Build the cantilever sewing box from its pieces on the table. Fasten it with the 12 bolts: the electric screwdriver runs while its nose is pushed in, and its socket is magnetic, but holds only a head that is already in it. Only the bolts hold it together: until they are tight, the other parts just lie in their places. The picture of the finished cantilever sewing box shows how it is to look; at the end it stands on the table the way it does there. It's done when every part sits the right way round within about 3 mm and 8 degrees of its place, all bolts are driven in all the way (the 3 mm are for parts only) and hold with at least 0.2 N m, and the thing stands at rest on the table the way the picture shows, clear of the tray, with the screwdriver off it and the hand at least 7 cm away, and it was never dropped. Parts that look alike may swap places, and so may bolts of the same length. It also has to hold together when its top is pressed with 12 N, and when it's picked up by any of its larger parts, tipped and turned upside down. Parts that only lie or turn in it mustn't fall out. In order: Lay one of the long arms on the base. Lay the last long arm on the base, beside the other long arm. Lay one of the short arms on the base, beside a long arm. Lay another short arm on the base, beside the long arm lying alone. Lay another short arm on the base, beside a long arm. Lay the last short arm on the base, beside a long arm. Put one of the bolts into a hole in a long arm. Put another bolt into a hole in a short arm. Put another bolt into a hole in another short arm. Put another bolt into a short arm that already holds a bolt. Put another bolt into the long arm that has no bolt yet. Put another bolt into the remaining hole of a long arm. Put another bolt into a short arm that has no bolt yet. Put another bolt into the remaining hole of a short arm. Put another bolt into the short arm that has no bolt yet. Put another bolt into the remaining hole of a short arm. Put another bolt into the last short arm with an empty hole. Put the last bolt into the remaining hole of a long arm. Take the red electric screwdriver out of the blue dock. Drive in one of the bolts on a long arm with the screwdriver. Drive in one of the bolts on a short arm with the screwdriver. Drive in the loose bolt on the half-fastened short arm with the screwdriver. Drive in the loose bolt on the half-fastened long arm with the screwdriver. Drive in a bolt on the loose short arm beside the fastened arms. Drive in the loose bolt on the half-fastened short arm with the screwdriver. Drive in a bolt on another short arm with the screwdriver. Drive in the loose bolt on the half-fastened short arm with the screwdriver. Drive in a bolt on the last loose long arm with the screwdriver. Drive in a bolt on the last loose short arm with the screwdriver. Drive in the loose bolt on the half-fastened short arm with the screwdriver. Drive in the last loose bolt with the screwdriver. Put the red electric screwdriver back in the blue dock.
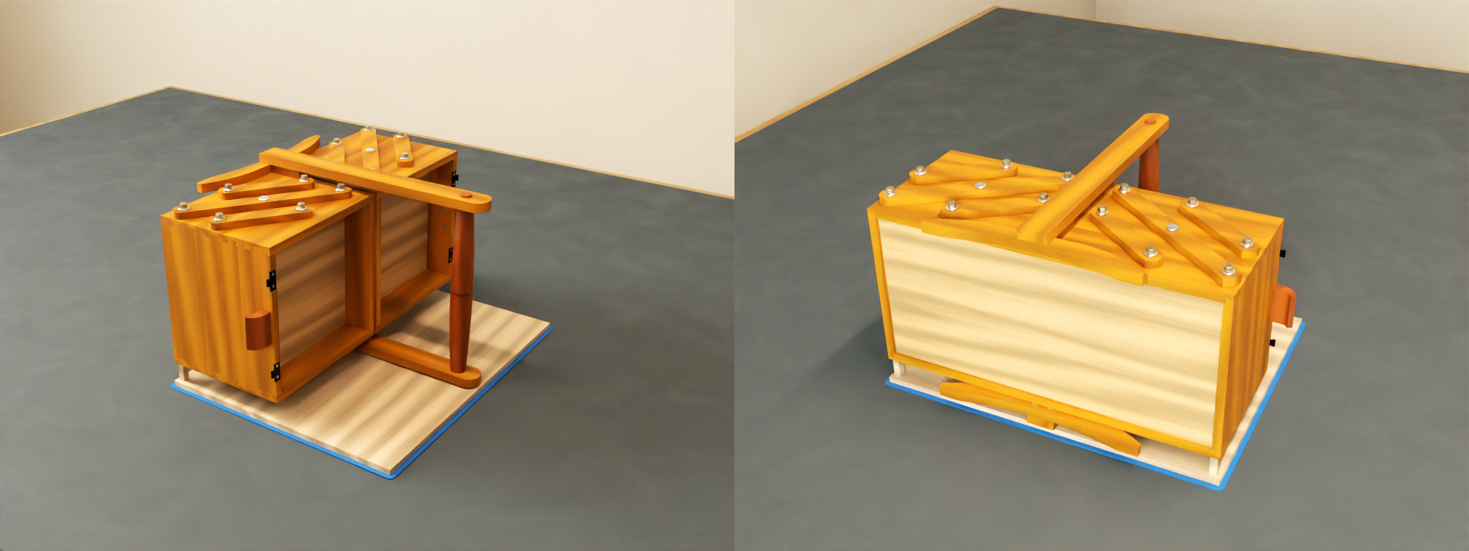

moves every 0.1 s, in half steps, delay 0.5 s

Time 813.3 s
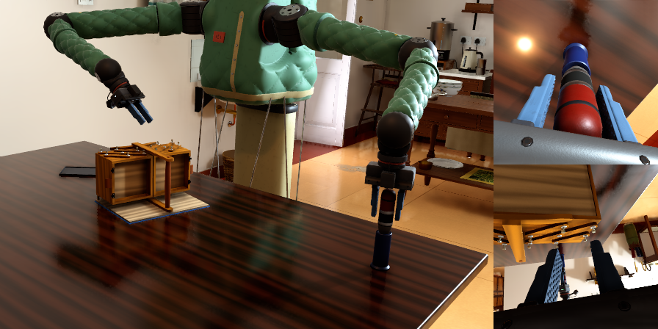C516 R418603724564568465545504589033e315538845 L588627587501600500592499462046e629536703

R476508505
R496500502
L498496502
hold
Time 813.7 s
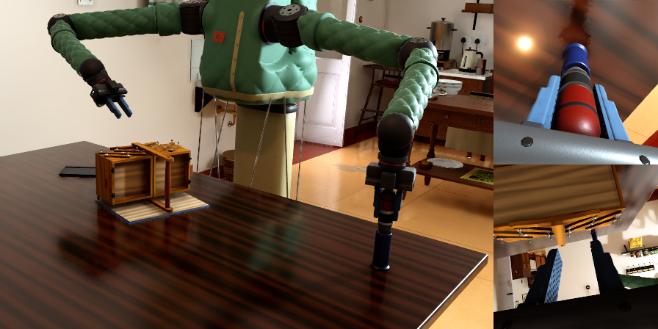C516 R400601727561558445567500575033e312540867 L589628587501600499592499462035e629537703

hold
hold
hold
hold
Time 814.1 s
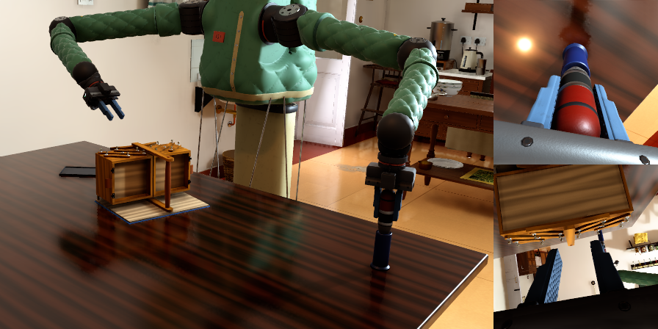C516 R395603728561556444568500573033e312543872 L589628587501600500592499462035e629537703

hold
hold
hold
hold
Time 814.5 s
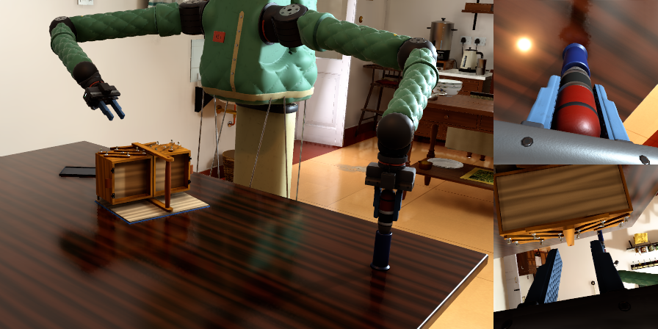C516 R395603728561556444568500573033e312543872 L589628587501600500592499462035e629537703

hold
hold
hold
hold
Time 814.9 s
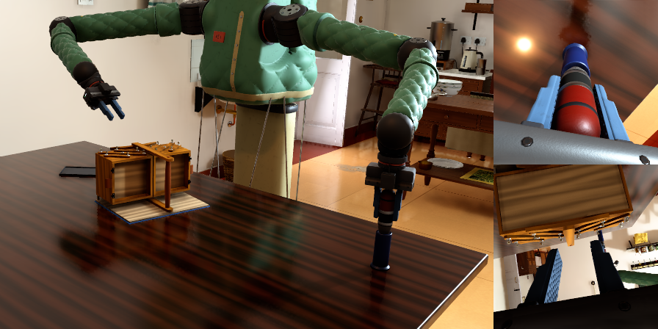C516 R395603728561556444568500573033e312543872 L589628587502600500592499462035e629537703

hold
hold
hold
hold
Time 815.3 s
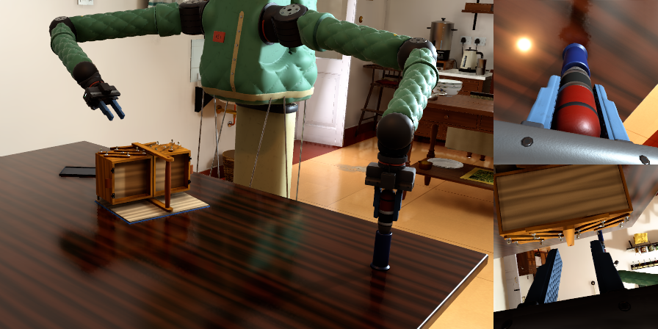C516 R395603728561556444568500573033e312543872 L589628587502600500592499462035e629537703

hold
hold
hold
hold
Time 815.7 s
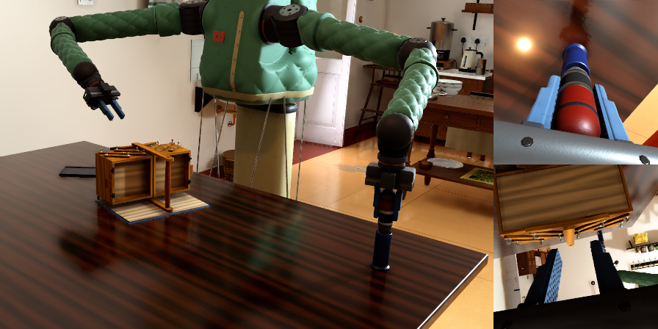C516 R395603728561556444568500573033e312543872 L589628587502600500592499462035e629537703

hold
hold
hold
hold
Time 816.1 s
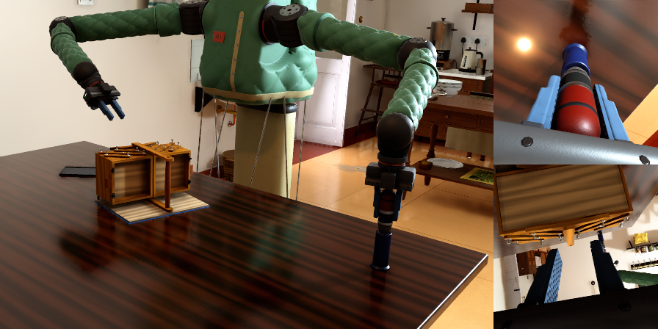C516 R395603728561556444568500573033e312543872 L589628587502600500592499462035e629537703

hold
hold
hold
hold
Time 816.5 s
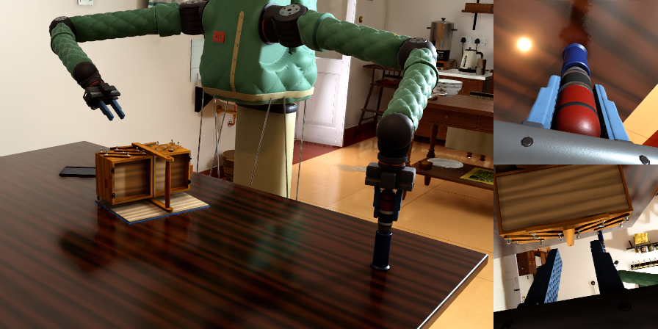C516 R395603728561556444568500573033e312543872 L589628587502600500592499462035e629537703

hold
hold
hold
hold
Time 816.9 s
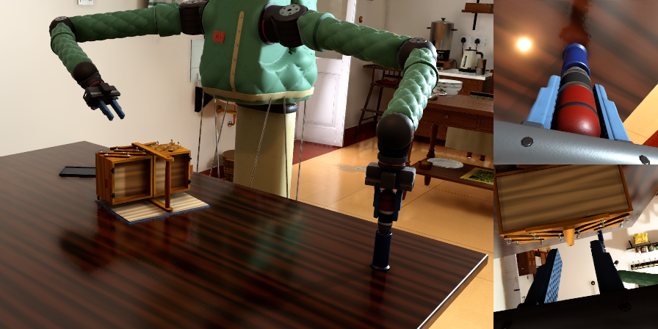C516 R395603728561556444568500573033e312543872 L589628587502600500592499462035e629537703

hold
hold
hold
hold
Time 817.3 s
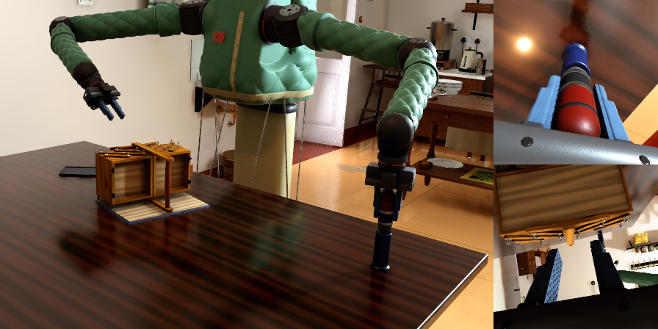C516 R395603728561556444568500573033e312543872 L589628587502600500592499462035e629537703

hold
hold
hold
hold
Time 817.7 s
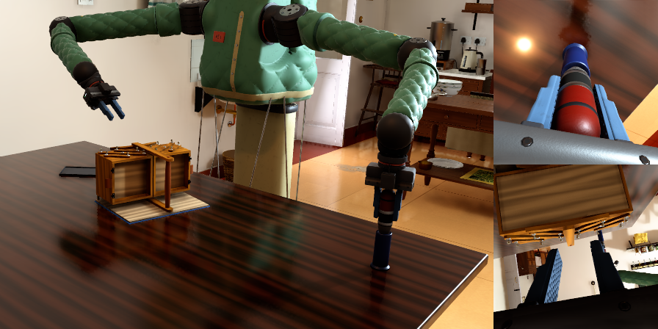C516 R395603728561556444568500573033e312543872 L589628587502600500592499462035e629537703

hold
hold
hold
hold
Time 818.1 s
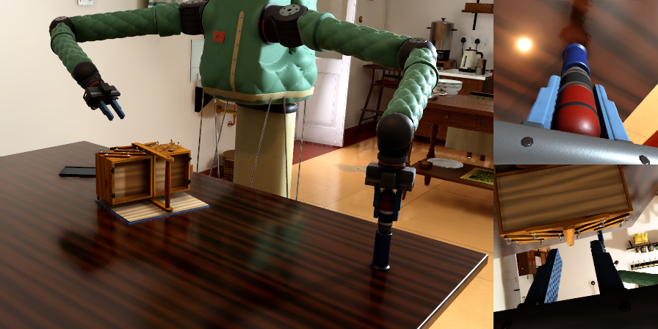C516 R395603728561556444568500573033e312543872 L589628587502600500592499462035e629537703

hold
hold
hold
hold
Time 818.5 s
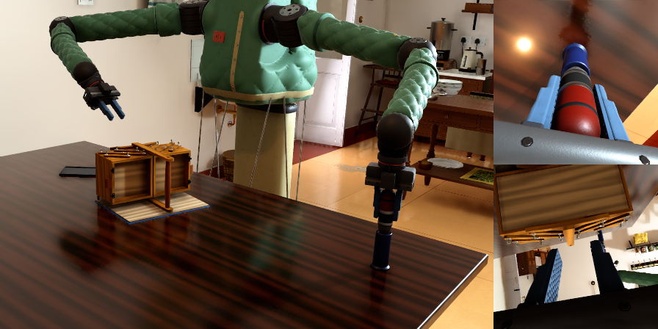C516 R395603728561556444568500573033e312543872 L589628587502600500592499462035e629537703

hold
hold
hold
hold
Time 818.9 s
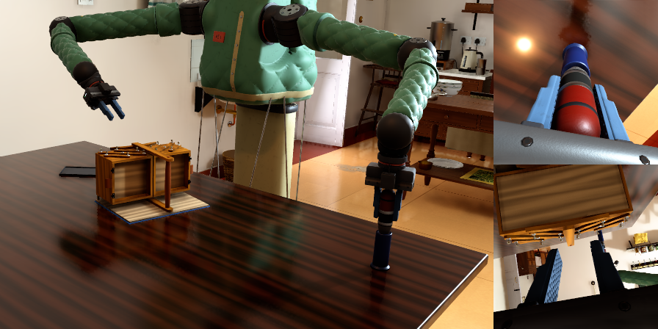C516 R395603728561556444568500573033e312543872 L589628587502600500592499462035e629537703

hold
hold
hold
hold
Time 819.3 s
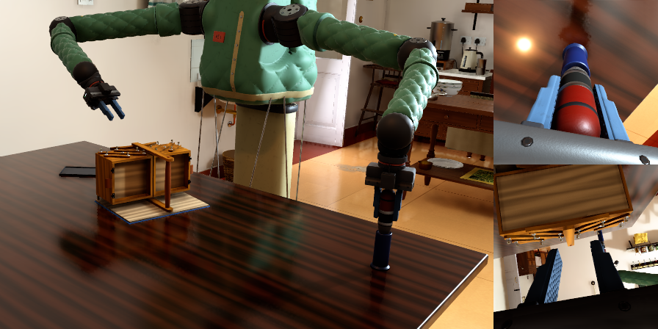C516 R395603728561556444568500573033e312543872 L589628587502600500592499462035e629537703

hold
hold
hold
hold
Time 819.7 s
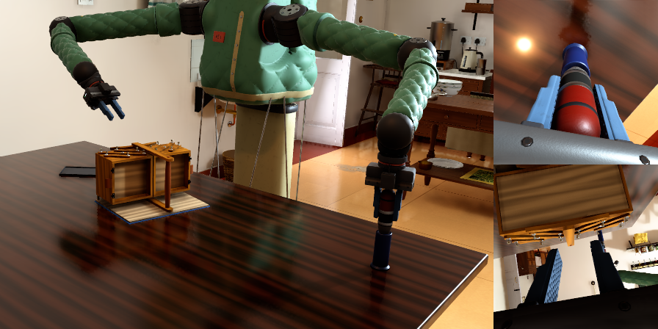C516 R395603728561556444568500573033e312543872 L589628587502600500592499462035e629537703

hold
hold
hold
hold
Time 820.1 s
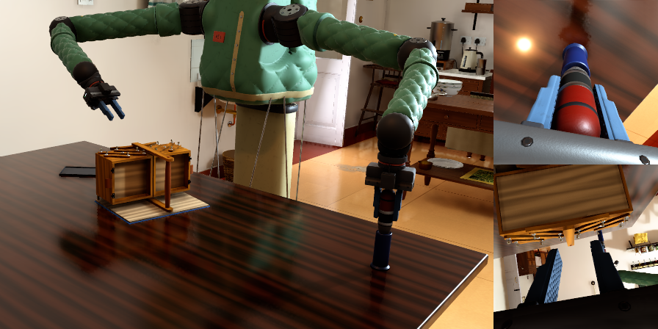C516 R395603728561556444568500573033e312543872 L589628587502600500592499462035e629537703

hold
hold
hold
hold
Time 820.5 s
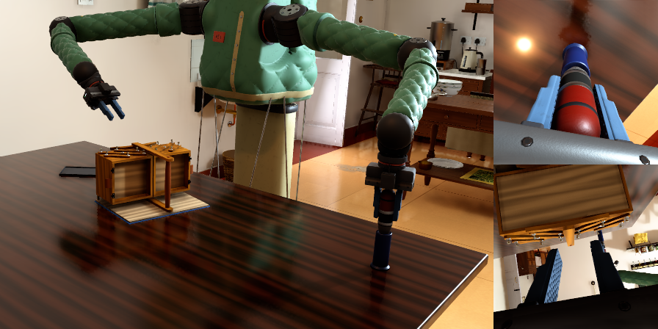C516 R395603728561556444568500573033e312543872 L589628587502600500592499462035e629537703

hold
hold
hold
hold
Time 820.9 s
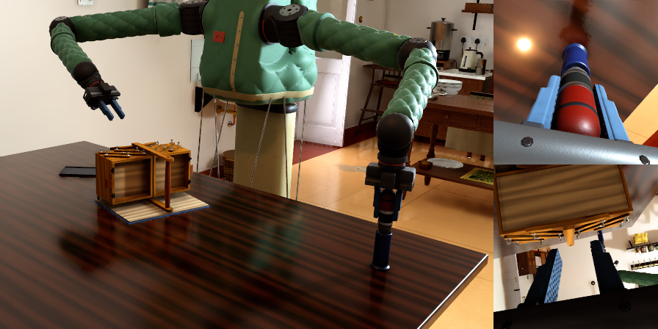C516 R395603728561556444568500573033e312543872 L589628587502600500592499462035e629537703

hold
hold
hold
hold
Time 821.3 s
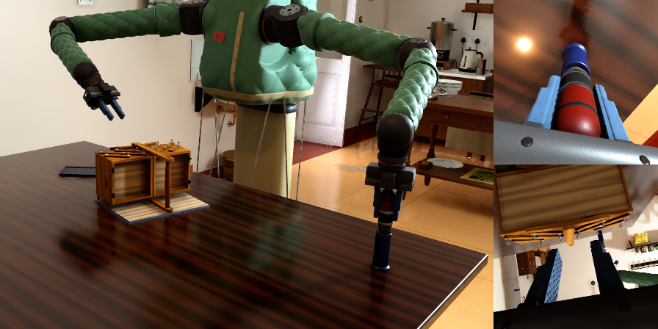C516 R395603728561556444568500573033e312543872 L589628587502600500592499462035e629537703

hold
hold
hold
hold
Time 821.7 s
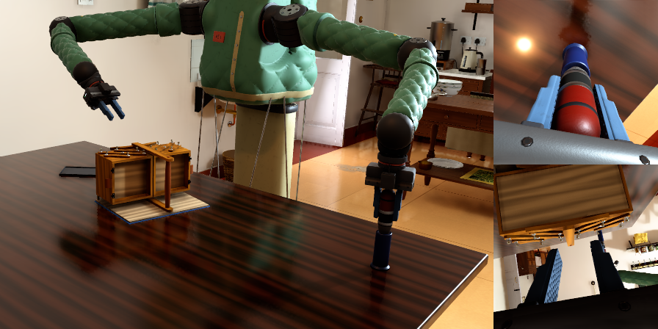C516 R395603728561556444568500573033e312543872 L589628587502600500592499462035e629537703

hold
hold
hold
hold
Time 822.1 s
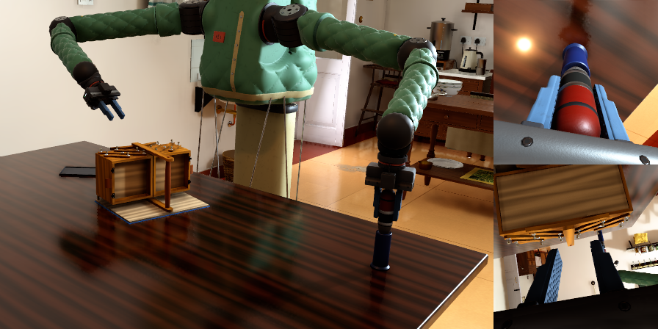C516 R395603728561556444568500573033e312543872 L589628587502600500592499462035e629537703

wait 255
L498494502
L498474500
L498444500
L498408500
L500390504
L495380509
L491384511
L472392518500496500500
L453404526500492500500
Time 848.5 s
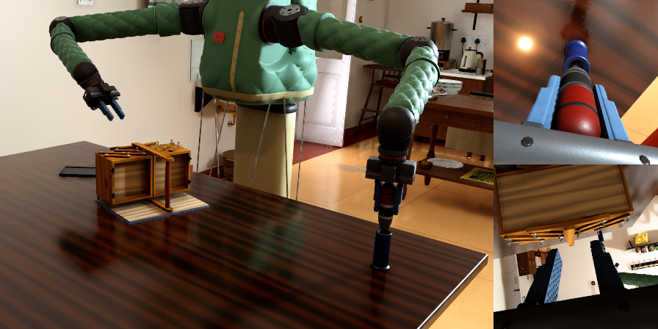C516 R395603728561557444568500573033e312543872 L588621586501600500592499462035e630536703

L436414536500488500500
L425420545500484502500
L418434552500480502500
L412442555500476500500
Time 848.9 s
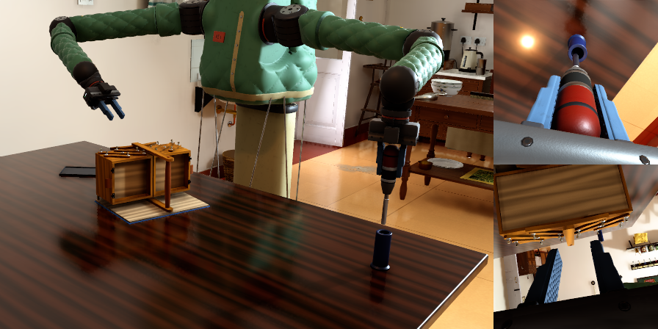C516 R395602728560556444568500573033e312543872 L587598588501600499592499462035e633530706

L410452553502476500500
L406458554502476500500e473502475
L406464556500476500500
L410466557500476502500
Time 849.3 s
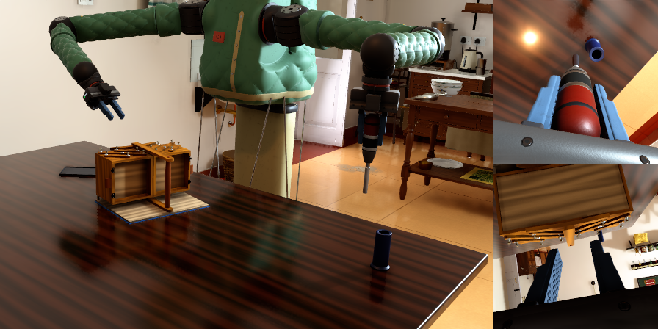C516 R395603728561556444568500573033e312543872 L573581595501600499596499471035e635528707

L407472562500476502500
L403472564500476500500
L403476562500476500500e459510465
Re501504490 L406480558500476500500
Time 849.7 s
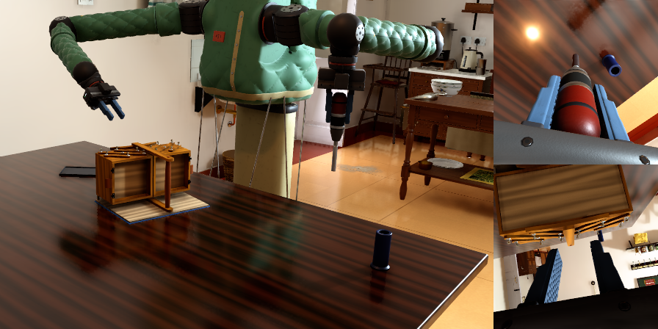C516 R395602728561556444568500573033e312543872 L554572606501600500599499489035e633527706

L402480558500476502500
L399482563500476502500
L399488563500476500500
L402486558500476500500
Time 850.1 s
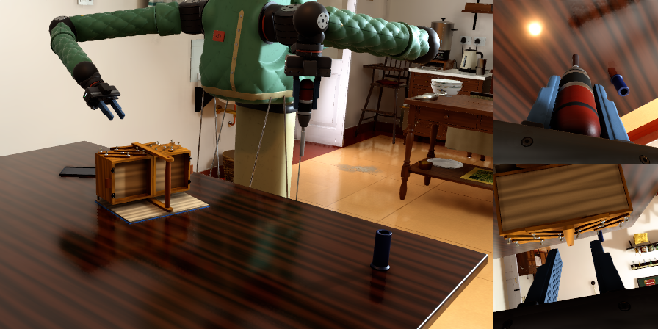C516 R395602728561556444568500573033e312542872 L535567619501600499600499506035e630528703

L404486558500476500500
L406488558500478502500
L403490560500478502500
L403492560500476500500e418514458
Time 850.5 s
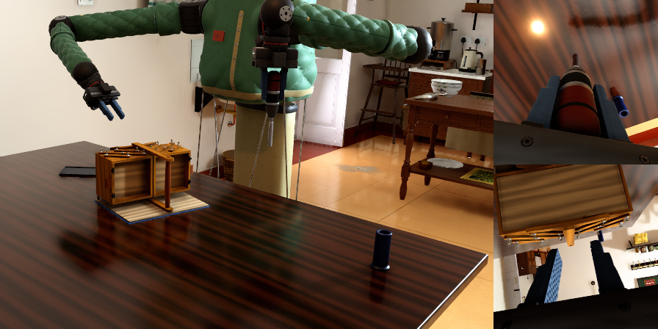C516 R395603728561556444568500573033e312542872 L514564631501600499597499524035e622528697

L403492560500476500500
L400494558500476500500
L398500559500476500500e404518459
Re499510492 L404502558500478500500
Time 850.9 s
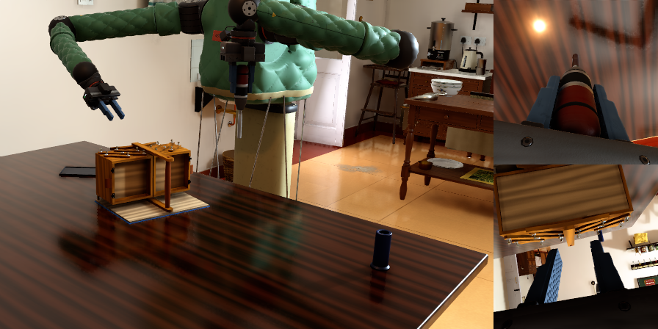C516 R395603728561556444568500573033e312542872 L494563643500600500591500541035e611531689

L406502560500476502500
R500490502498502500500 L408502557500476502500
L408512557500478500500
L404514558500478500500
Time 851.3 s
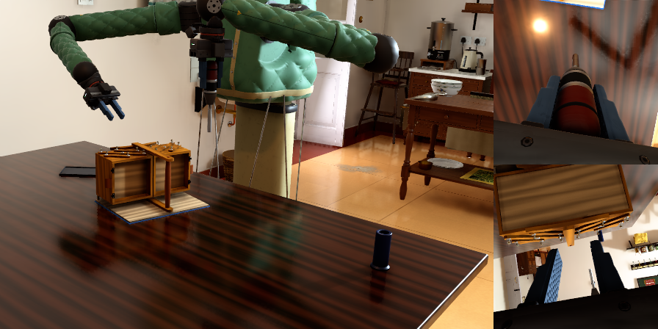C516 R395603728561556444568500573033e312542872 L472563655501600500583499556035e595534682

L406518558500482500500e397518482
L410524557500486500500
L421530550500490500500
L436536540500494502500
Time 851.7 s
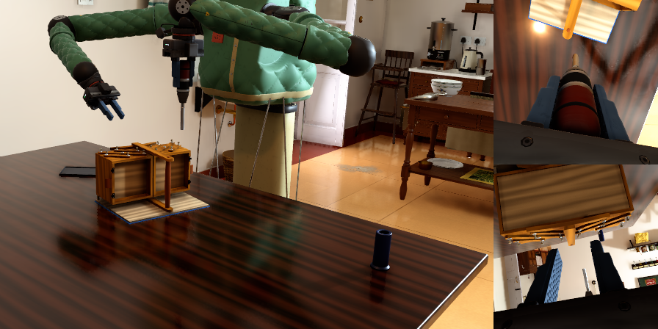C516 R395602728560556443569500573033e311542872 L452565667500600500571500570035e578536676

L457538527
R504498502 L478532515
L493520507
hold
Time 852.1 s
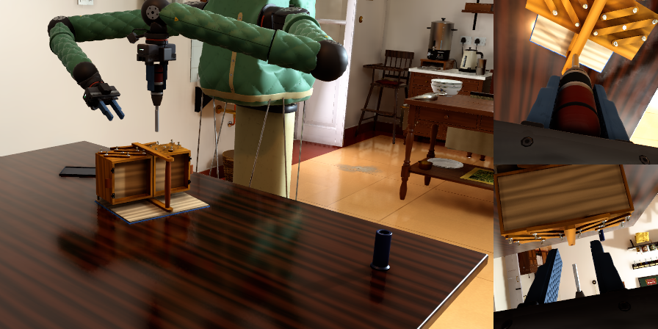C516 R395603728560556443569500573033e311542872 L433570678501600500562499578035e558540672

hold
hold
L500496502
hold
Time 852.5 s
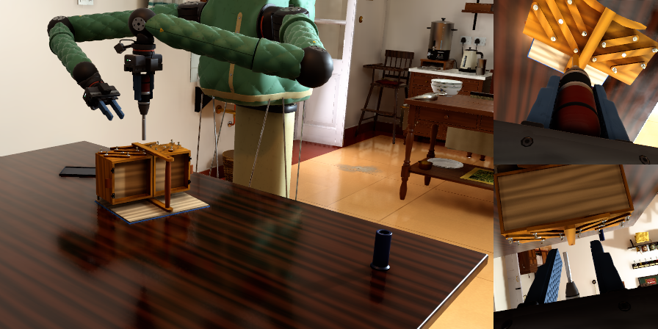C516 R395603728560556443569500573033e311542872 L424579683500600500561499579035e548545672

hold
hold
hold
hold
hold
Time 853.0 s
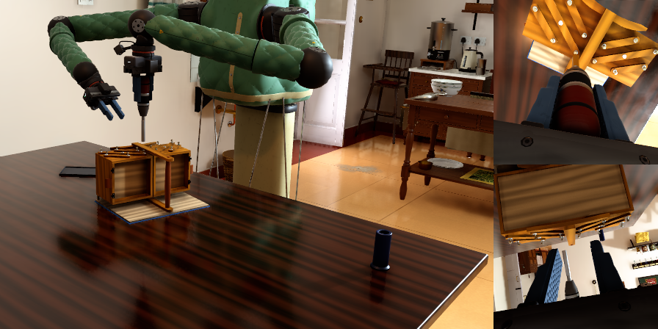C516 R395603728560556443569500573033e311542872 L424579683500600500561500579035e548545672

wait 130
L504496502
L506502501
L508506499
L508506499
L506504499
L504502502
L504500502
L504500502
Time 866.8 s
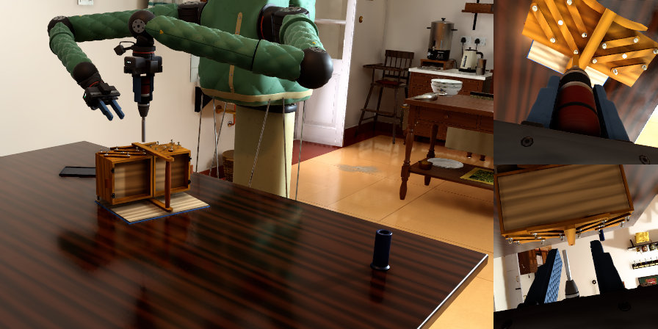C516 R395603728560556443569500573033e311542872 L424580683500600500561500579035e548546672

L504498500
hold
hold
hold
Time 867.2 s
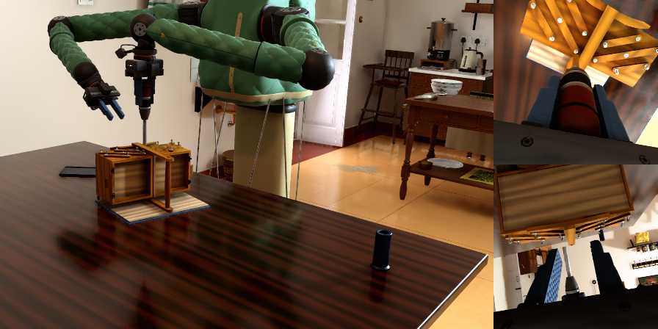C516 R395603728560556443569500573033e311542872 L425582683500600501561500579035e549547672

hold
hold
hold
hold
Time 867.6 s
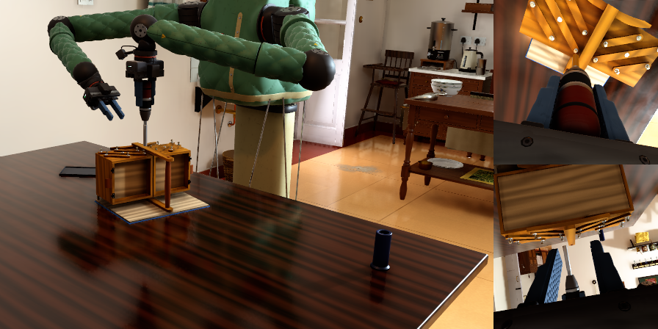C516 R395603728560556443569500573033e311542872 L425582682500600500561500579035e550547672

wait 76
L500498502
L497504504e488502499
L495508507
L497508504
L498506502
L500502502
L502500502
L502500502
L502500502
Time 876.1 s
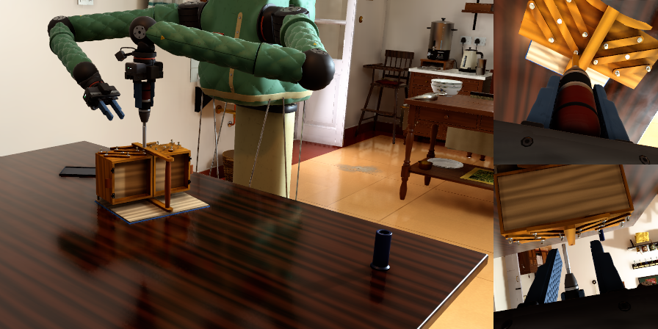C516 R395603728560556443569500573033e311542872 L425584683500600500561500579035e549547672

hold
L502500504
L502500504500500500500
hold
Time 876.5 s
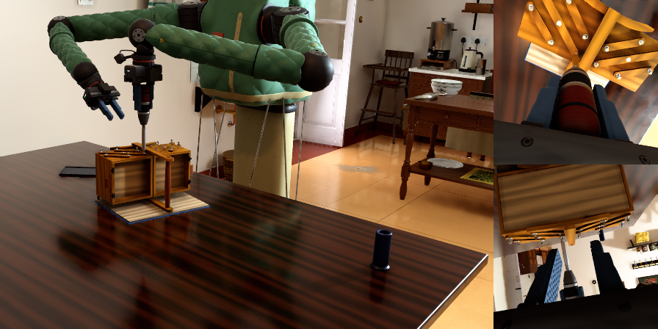C516 R395603728560556443569500573033e311542872 L424586683500600500561500579035e549548672

L504502502
hold
L502502502
L502502502
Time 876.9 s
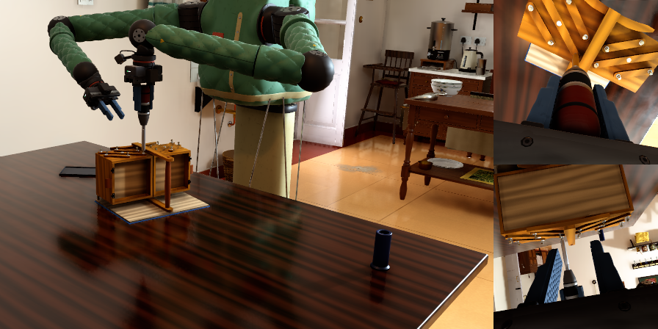C516 R395603728560556443569500573033e311542872 L424586683500600500561500579035e549548672

L502504502
hold
hold
hold
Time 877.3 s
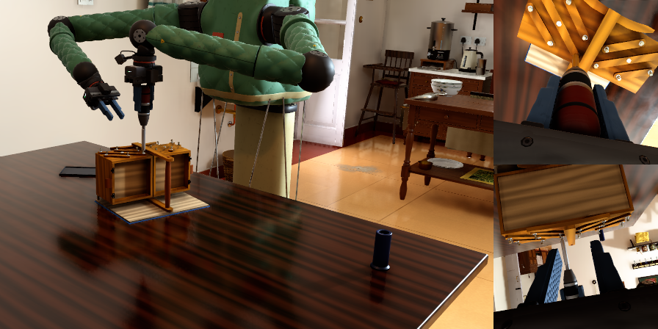C516 R395603728560556443569500573033e311542872 L424586683499600500561500579035e549548673

hold
hold
hold
hold
